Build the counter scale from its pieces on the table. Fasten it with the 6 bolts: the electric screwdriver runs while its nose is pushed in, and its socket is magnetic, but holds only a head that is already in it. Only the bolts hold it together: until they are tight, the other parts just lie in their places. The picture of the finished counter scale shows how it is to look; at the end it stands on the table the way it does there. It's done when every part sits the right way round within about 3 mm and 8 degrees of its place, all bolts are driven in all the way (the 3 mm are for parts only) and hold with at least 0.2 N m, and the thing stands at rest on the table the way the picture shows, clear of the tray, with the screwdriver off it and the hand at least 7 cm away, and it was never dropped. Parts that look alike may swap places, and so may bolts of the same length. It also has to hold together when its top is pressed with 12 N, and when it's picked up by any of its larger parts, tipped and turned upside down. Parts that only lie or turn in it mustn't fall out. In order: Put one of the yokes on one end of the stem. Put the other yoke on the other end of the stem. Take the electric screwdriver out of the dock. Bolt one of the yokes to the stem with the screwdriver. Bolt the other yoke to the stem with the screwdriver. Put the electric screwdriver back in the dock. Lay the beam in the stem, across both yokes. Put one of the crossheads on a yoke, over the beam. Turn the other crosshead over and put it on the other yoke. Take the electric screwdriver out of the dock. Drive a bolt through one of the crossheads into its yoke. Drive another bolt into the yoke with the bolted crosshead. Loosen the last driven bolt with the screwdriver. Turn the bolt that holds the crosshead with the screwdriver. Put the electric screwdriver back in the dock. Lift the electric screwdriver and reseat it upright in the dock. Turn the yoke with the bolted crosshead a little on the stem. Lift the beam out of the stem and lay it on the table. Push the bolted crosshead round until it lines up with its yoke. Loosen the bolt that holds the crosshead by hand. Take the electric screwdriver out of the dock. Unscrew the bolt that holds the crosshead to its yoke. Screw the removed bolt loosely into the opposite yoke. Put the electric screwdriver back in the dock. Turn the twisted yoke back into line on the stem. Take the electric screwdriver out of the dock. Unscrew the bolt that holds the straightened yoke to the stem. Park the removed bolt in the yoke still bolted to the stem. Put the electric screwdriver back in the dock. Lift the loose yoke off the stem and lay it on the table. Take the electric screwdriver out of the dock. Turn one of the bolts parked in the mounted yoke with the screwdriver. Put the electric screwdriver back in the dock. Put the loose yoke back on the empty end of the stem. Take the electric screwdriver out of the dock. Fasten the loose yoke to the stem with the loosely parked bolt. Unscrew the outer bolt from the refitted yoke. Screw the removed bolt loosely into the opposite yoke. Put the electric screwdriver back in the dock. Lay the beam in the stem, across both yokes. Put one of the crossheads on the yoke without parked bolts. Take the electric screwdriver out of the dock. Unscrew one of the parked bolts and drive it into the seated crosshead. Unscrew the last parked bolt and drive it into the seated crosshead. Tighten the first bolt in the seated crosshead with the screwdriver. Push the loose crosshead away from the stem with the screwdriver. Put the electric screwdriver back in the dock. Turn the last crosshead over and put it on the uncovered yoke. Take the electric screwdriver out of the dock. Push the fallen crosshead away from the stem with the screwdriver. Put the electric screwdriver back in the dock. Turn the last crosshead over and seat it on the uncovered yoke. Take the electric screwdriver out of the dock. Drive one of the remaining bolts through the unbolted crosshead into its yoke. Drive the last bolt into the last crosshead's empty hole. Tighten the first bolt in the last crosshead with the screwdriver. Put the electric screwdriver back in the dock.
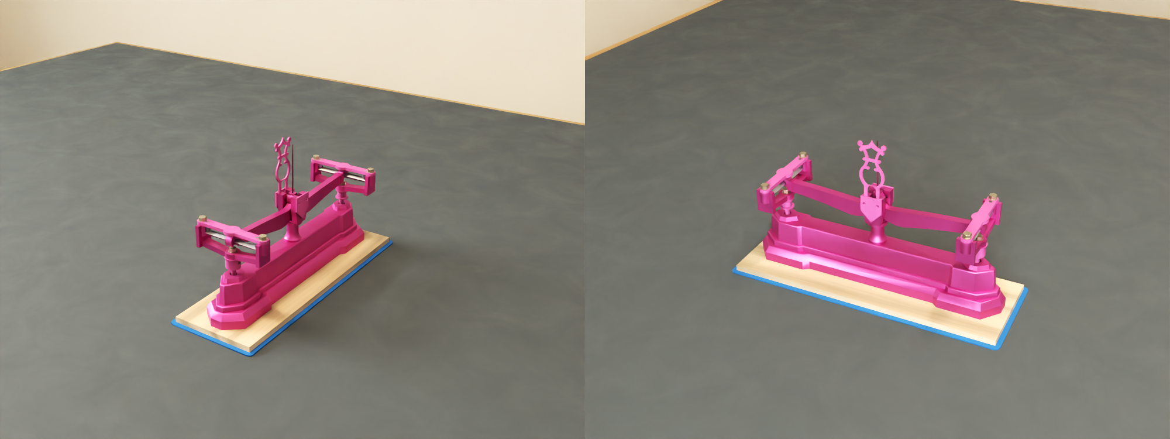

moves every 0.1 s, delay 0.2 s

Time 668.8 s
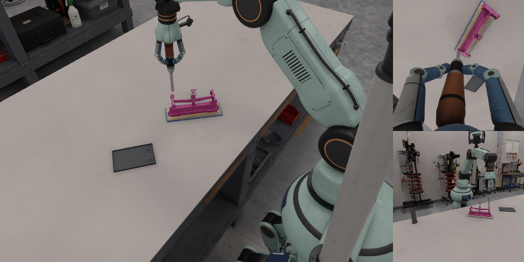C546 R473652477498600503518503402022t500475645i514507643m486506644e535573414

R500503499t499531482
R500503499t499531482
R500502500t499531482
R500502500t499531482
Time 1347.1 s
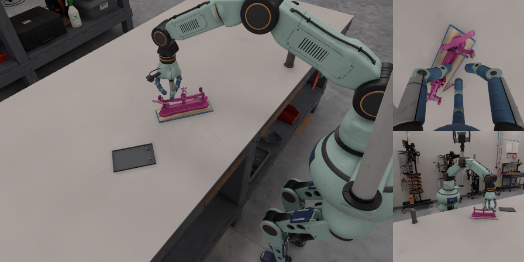C546 R471691479499600499469500595029t500477647i520511646m481512646e543593445

R500502500500500500500
R500502501
R500502501
R499502500
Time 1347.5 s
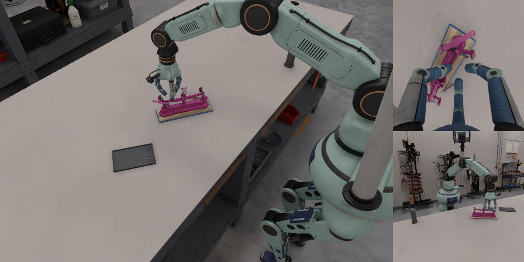C546 R471692479500600500469500595029t500477647i520511646m481512646e542593445

R500502500
R500500500
hold
hold
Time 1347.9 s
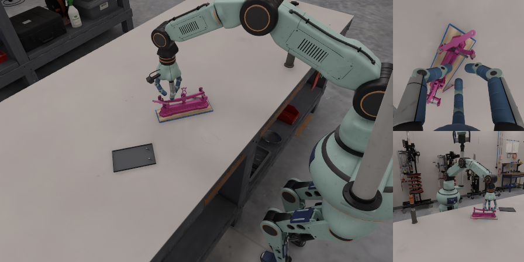C546 R471692479500600500469500595029t500477646i520511646m481512646e542593445

hold
hold
hold
hold
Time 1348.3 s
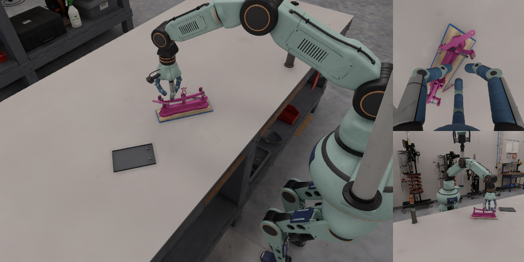C546 R471692479500600500469500595029t500477646i520511646m481512646e542593445

hold
hold
hold
hold
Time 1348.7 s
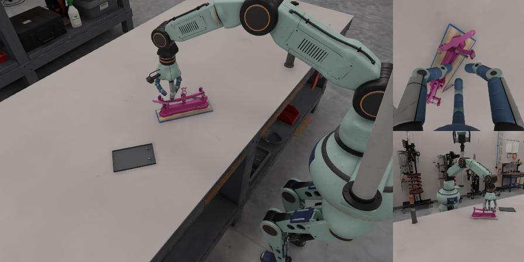C546 R471692479500600500469500595029t500477646i520511646m481512646e542593445

R500499500
R500498500
R500497500
R500495500
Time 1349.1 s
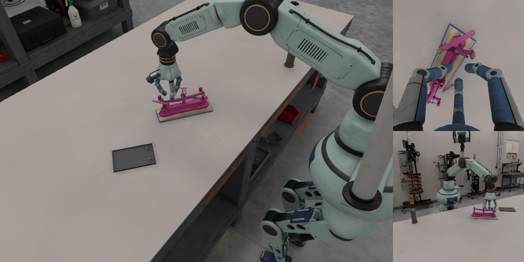C546 R471692479500600500469500595029t500477646i520511646m481512646e542593445

R500492500
R500490500
R500488499
R500486499
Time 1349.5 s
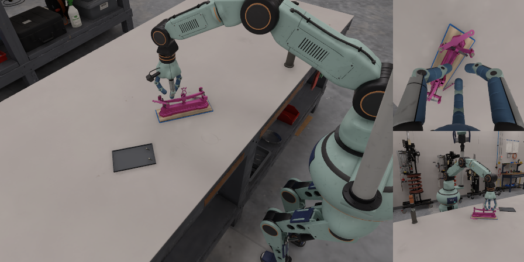C546 R471690479500600500469500595029t500477646i520511646m481512646e543592444

R500486500
R500487500
R500490500
R499494500
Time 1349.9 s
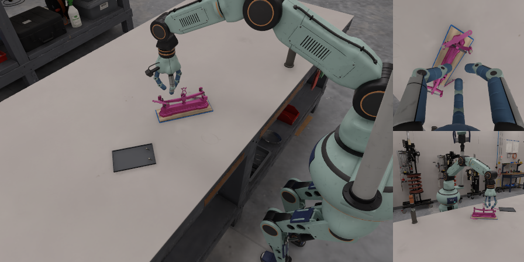C546 R471684479500600500469500595029t500477646i520511646m481512646e544589444

hold
hold
hold
hold
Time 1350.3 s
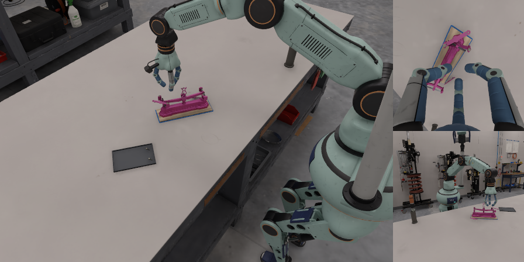C546 R471681479500600500469500595029t500477646i520511646m481512646e544588444

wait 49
R500499500500498500500t500497500i503501500m497501500
R501497500500494500500
R501493500501489500500t500492500i507504500m492504500
R500490499501482501500t500493500i506504500
R499487498501476501500t500491500i508505500m492505500
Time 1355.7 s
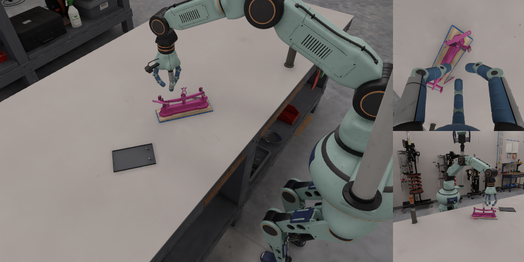C546 R471680479500600500463500593035t500474647i522512646m478513646e545587443

R499485498501471501500t500494500i506504500
R499485497501468501500t500496500i505503500m496503500
R499485497502467501500t500498500
R498486497502467501500
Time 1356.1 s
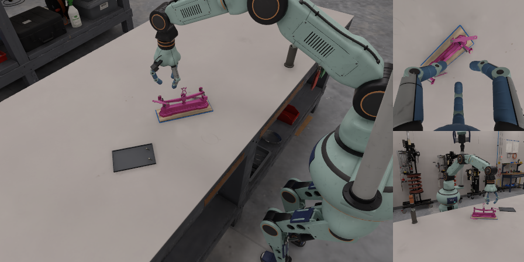C546 R470674478498600501430497572054t500464647i530518646m470518646e547583442

R497487496502466500500m499500500
R497489496502467500500
R496491496502467500500
R496492495502467500500
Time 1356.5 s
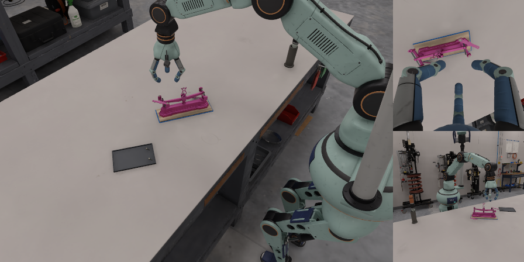C546 R470669477496600502406495535058t500463647i532519646m468519646e548580441

R496494494502467500500
R496495494502467500500
R496498494502467500500
R496500494502467499500
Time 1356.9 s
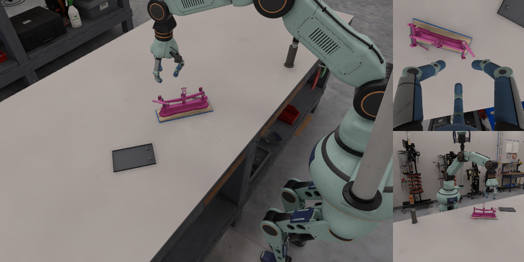C546 R468665475494600503401494484058t500463647i532519646m468518646e548579439

R496501494502467499500
R496503494502468499500
R496505494502468499500
R497507494502467499500
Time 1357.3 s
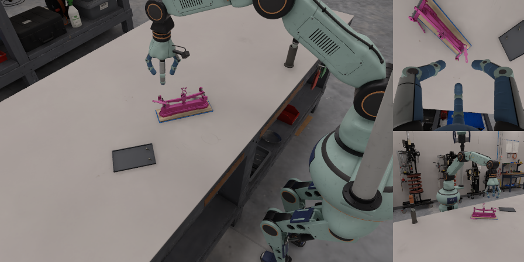C546 R466665472493600502425497433058t500463647i532519646m468518646e547579438

R497509494501467498500
R497511494501467498500
R497512495501467498500
R497513496501467499500
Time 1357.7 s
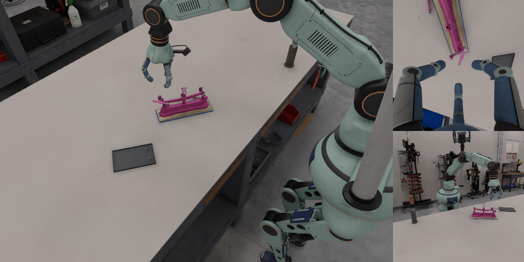C546 R465668469495600501467499406058t500463647i532519646m468518646e545582437

R497515497501467499500
R498516497501467498500
R498516498501467498500
R499516498500469498500
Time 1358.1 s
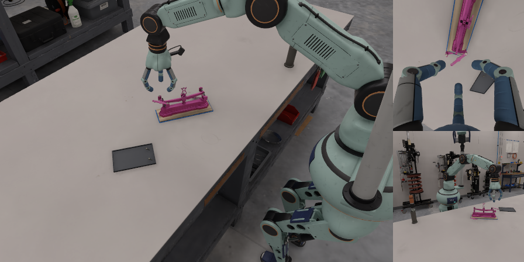C546 R464674468496600500511501401058t500463647i532519646m468518646e543585437

R499514499500472499500
R500513499500478499500
R500509500500485499500
R500505500500491499500
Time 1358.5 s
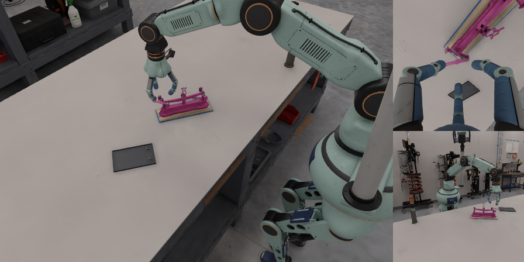C546 R463681467499600500559500419058t500463647i532519646m468518646e540591438

hold
hold
hold
hold
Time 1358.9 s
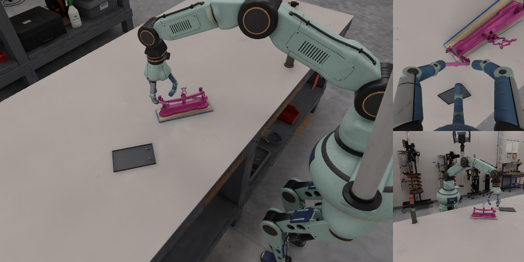C546 R463683467500600499568499426058t500463647i532519646m468518646e540592438

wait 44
R500502500
R500504500
R501505500
R501506500500500501500
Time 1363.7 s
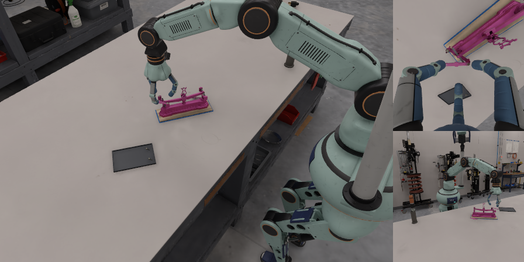C546 R463684467500600500567499426058t500463647i532519646m468518646e540592438

R500506500
R500505500
R500505500
R500506500
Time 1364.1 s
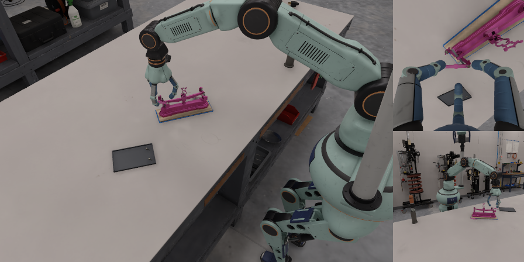C546 R463686467500600500567500426058t500463647i532519646m468518646e540592438

R500506500
R500506500
R500506500
R500505500
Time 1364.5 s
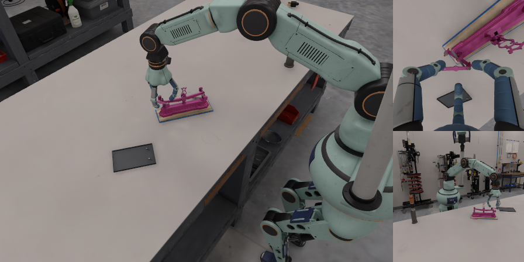C546 R463689467500600500567500426058t500463647i532519646m468518646e539594438

R500505500
R500506500
R500505500
R500504500
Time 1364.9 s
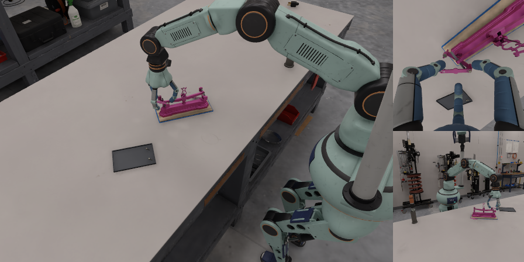C546 R463691467500600500567500426058t500463647i532519646m468518646e539595439

R500503500
hold
hold
hold
